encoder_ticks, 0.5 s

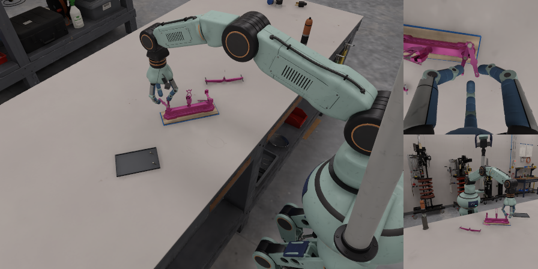R joints -2 59 46 0 66 -29, 661 21 87, 0 0 -100, 85 52 0, 32, tips 0 -24 146, 21 12 147, -20 12 146. Torso joints 253. Base. Camera -14 649 836, 42 -54 -73, -79 -61 -1
2028,2718,2571,2043,2800,1713,32,0,-24,146,21,12,147,-20,12,146,253,0,0,2048

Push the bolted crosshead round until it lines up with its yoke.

2029,2714,2578,2044,2797,1728,30,0,-24,146,19,11,145,-21,12,146,253,0,0,2048
